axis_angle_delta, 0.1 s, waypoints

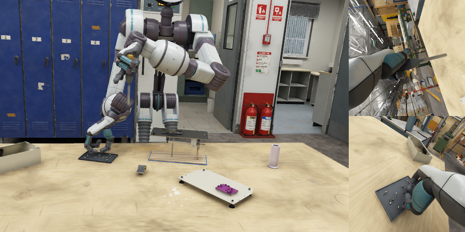R 613 -363 14, 13 4 -99, 21 -98 -1, 0, tips 24 43 133, 27 73 135, 9 54 93. L 791 -205 401, 77 49 -41, -56 83 -5, 0, tips 85 -118 98, 31 -41 87, 8 -44 69. Base. Camera 1966 -312 532, -95 20 -24, 19 98 6

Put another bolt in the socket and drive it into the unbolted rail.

right position: -0.1 0.1 -1.1; rotation: -0.14 0.15 -0.98 3.8; thumb: 0.0 0.1 0.0; index: 0.0 0.0 0.0; middle: 0.0 0.0 0.0
left position: 0.0 0.0 0.0; rotation: -0.98 -0.16 -0.10 0.8; thumb: -0.1 0.0 0.1; index: 0.1 -0.1 -0.5; middle: 0.0 -0.4 -0.1
base: 0.1 0.0 0.0
